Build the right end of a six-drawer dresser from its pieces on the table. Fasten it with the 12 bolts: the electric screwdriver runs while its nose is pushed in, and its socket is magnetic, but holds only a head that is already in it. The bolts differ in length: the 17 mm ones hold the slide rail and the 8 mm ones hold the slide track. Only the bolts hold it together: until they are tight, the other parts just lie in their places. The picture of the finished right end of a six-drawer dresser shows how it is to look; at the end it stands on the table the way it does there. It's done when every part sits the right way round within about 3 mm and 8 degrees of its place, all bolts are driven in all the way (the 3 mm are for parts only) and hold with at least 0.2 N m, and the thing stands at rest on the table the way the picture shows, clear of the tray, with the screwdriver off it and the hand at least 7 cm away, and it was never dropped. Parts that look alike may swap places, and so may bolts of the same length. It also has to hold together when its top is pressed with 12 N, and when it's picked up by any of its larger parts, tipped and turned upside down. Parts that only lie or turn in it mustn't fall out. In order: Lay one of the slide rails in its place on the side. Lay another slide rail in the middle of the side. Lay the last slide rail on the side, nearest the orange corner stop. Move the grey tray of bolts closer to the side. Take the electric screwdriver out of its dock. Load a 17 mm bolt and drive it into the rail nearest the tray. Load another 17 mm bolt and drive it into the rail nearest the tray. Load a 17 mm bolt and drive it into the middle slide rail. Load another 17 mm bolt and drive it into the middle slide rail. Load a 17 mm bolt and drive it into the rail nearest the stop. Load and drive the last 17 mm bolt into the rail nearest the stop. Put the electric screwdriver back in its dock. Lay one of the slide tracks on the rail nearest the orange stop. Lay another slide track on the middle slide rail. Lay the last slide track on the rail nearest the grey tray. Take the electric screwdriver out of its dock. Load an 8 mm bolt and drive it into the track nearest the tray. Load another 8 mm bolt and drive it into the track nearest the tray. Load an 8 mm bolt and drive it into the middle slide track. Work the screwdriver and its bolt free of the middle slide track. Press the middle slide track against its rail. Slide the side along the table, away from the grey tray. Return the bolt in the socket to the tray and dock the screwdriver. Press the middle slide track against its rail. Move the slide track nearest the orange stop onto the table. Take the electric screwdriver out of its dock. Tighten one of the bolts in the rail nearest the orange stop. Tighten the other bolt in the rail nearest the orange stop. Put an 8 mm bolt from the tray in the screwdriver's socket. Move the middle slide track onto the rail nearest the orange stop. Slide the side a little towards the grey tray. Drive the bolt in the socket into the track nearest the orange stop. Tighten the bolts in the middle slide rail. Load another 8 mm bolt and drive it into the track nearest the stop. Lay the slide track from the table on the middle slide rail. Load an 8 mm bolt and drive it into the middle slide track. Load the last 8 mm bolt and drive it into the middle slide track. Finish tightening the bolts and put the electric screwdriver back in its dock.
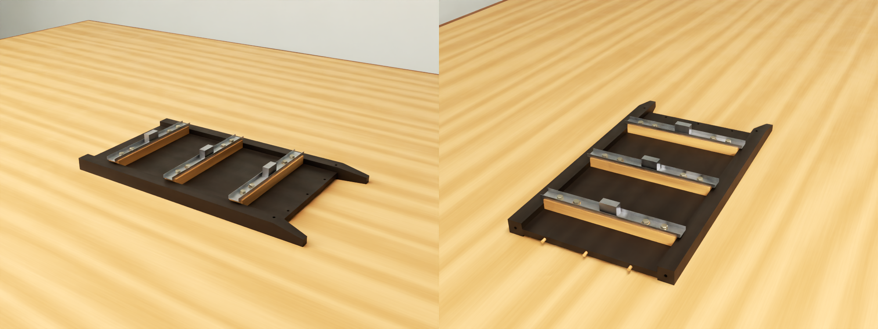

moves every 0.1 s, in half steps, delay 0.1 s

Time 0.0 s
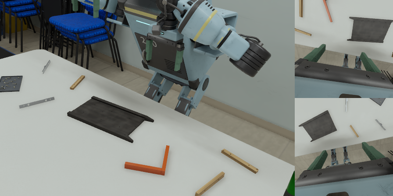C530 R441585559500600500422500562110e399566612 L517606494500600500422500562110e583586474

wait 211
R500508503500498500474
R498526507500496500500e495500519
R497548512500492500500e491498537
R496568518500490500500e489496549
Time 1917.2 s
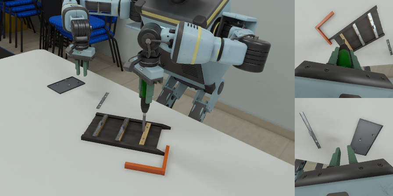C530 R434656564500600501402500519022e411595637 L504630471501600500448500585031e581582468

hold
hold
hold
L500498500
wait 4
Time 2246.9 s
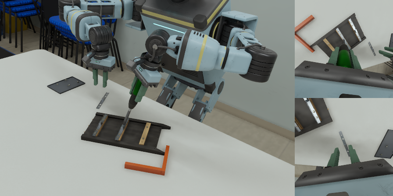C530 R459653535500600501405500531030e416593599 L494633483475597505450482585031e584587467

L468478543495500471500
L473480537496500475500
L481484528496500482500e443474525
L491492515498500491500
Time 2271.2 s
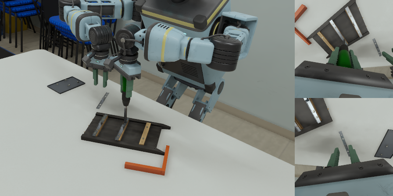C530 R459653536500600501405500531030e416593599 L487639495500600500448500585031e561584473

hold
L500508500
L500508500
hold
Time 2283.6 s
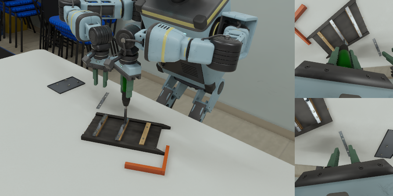C530 R459653536500600501405500531030e416593599 L487639495500600500448500585031e561584472

hold
hold
hold
hold
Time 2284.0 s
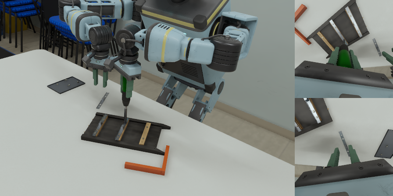C530 R459653536500600501405500531030e416593599 L487639494500600500448500585031e561584472

hold
hold
hold
hold
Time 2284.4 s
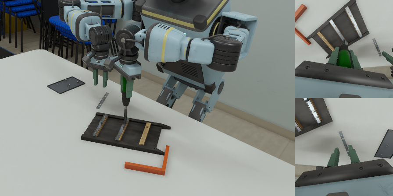C530 R459653536500600501405500531030e416593599 L487639494500600500448500585031e561584472

hold
hold
hold
L499502496503500498500
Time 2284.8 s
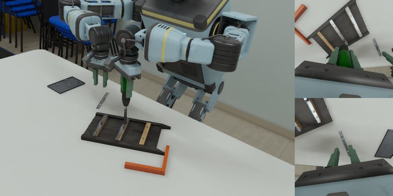C530 R459653536500600501405500531030e416593599 L487639494500600500448500585031e561584472

L497502490506500498500
L499502488509500498500
L497502490507500499500
hold
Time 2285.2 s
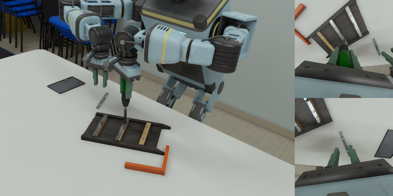C530 R459653536500600501405500531030e416593599 L487639493501600504448497585031e561585472

hold
L499502498
hold
hold
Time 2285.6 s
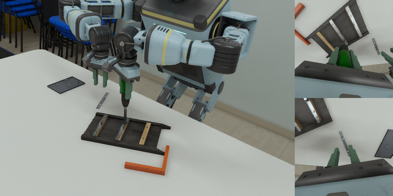C530 R459653536500600501405500531030e416593599 L487639493501600506448495585031e561586472

hold
hold
hold
hold
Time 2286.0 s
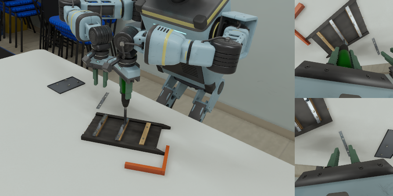C530 R459653536500600501405500531030e416593599 L487639492501600506448495585031e561586472

hold
hold
L500502500497500500500
L501502504493500501500e498490501
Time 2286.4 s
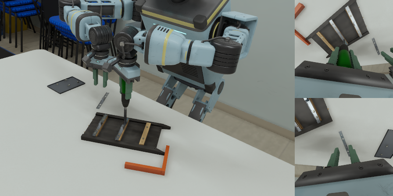C530 R459653536500600501405500531030e416593599 L487639492501600506448495585031e561586472

L502502509491502502500
L502502509491502502500
L501500507493500501500
hold
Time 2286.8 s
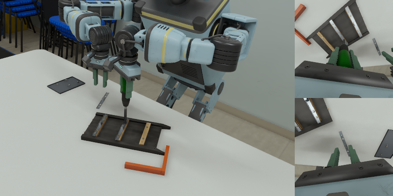C530 R459653536500600501405500531030e416594599 L487639494500600502448499586031e561584472

R500502500
hold
hold
hold
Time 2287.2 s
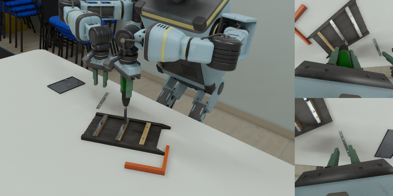C530 R459653536500600501405500531030e416594599 L487639494500600500448500585031e561584473

hold
hold
hold
hold
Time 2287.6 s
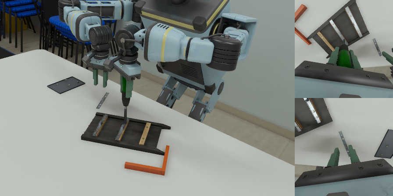C530 R459653536500600501405500531030e416594599 L487639494500600500448500585031e561584473

hold
hold
hold
hold
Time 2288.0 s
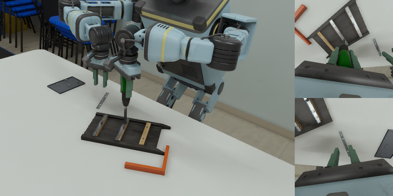C530 R459653536500600501405500531030e416594599 L487639494500600500448500585031e561584473

hold
hold
hold
hold
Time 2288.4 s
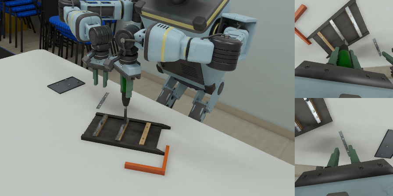C530 R459653536500600501405500531030e416594599 L487639494500600500448500585031e561584473

hold
hold
hold
hold
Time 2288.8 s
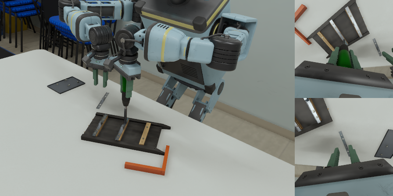C530 R459653536500600501405500531030e416594599 L487639494500600500448500585031e561584473

hold
hold
hold
hold
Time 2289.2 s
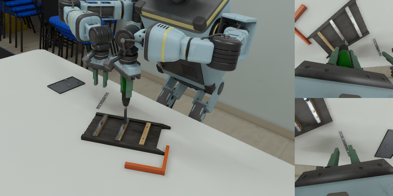C530 R459653536500600501405500531030e416594599 L487639494500600500448500585031e561584473

hold
hold
hold
hold
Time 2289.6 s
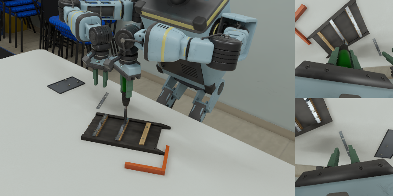C530 R459653536500600501405500531030e416594599 L487639494500600500448500585031e561584473

hold
hold
hold
hold
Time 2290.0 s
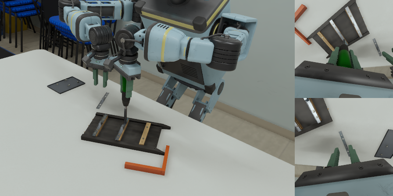C530 R459653536500600501405500531030e416594599 L487639494500600500448500585031e561584473

hold
hold
hold
hold
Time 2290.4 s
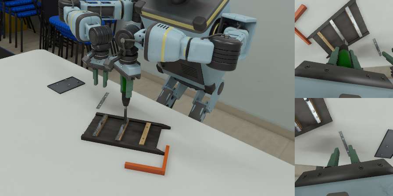C530 R459653536500600501405500531030e416594599 L487639494500600500448500585031e561584473

hold
hold
hold
hold
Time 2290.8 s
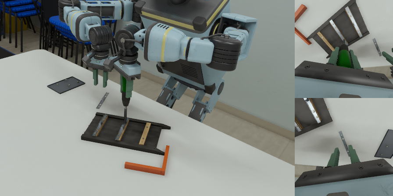C530 R459653536500600501405500531030e416594599 L487639494500600500448500585031e561584473

hold
hold
hold
hold
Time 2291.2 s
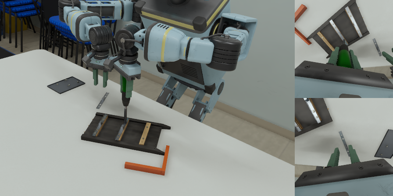C530 R459653536500600501405500531030e416594599 L487639494500600500448500585031e561584473

hold
hold
hold
hold
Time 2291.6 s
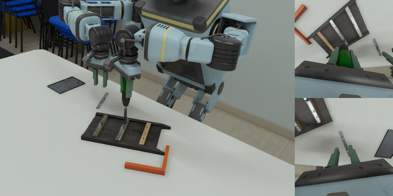C530 R459653536500600501405500531030e416594599 L487639494500600500448500585031e561584473

hold
hold
L501500502497500500500
L503500510491500502500
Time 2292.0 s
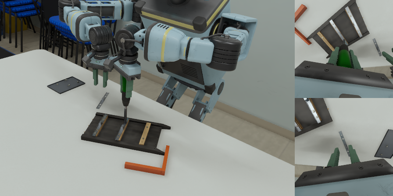C530 R459653536500600501405500531030e416594599 L487639494500600500448500585031e561584473

L505502519482500504500
L504502528475500504500
L505504532471500505500
L504508535469500506500
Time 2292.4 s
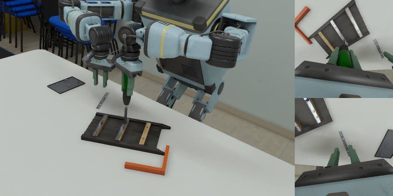C530 R459653536500600501405500531030e416594599 L488639498498599488448509585031e560581474

L504510535468500508500
L504512535469500506500
L503512530472502507500
L502510522479502506500
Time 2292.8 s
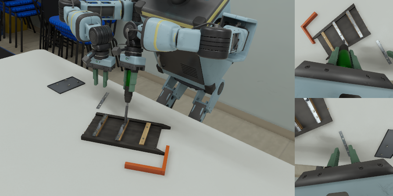C530 R459653536500600501405500531030e416594599 L489640506494593464447527580031e552577478

L500504513488500504500e481488515
L499498506494500502500
L498490501
L499480498503500500500
